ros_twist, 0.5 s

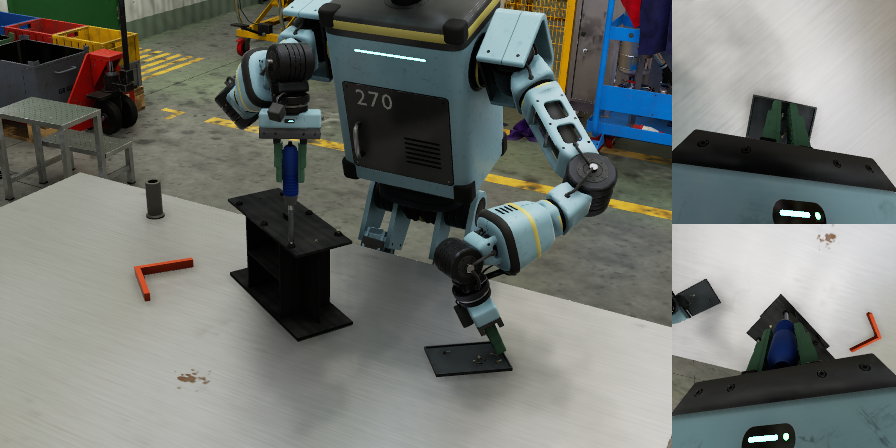R 544 8 339, 12 6 -99, 49 -87 0, 29. L 419 395 28, -27 34 -90, 78 62 0, 10. Base. Camera 1841 858 966, -78 -45 -42, -50 86 1

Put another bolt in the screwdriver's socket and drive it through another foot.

right_twist: {linear: {x: 0.000, y: 0.000, z: -0.004}, angular: {x: 0.00, y: 0.00, z: 0.00}}
right_gripper: {position: 0.000}
left_twist: {linear: {x: 0.000, y: 0.000, z: 0.000}, angular: {x: 0.00, y: 0.00, z: 0.00}}
left_gripper: {position: 0.010}
cmd_vel: {linear: {x: 0.000, y: 0.000}, angular: {z: 0.000}}
